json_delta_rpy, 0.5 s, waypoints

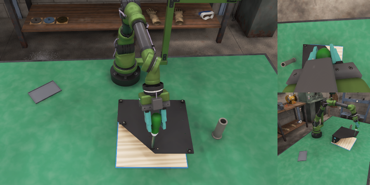R 549 86 287, 49 8 -87, 16 -99 0, 40. Camera 1041 -29 1005, -67 7 -74, 8 100 3

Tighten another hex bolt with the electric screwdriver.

{"arm": {"position": {"x": -11.4, "y": -9.1, "z": 18.5}, "rotation": {"roll": 0.0, "pitch": 0.4, "yaw": -0.1}, "grip": 0.32}}
